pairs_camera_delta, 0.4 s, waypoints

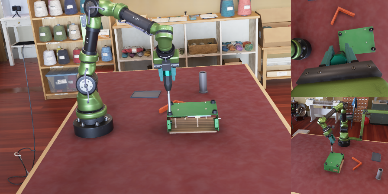R 87 -81 1520, 10 65 76, 99 -6 -8, 36. Camera 680, -8 -94 -34

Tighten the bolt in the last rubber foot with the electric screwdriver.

position x=+4 y=-34 z=+48 rotation rx=+0.3 ry=+0.0 rz=-0.1 grip=-10
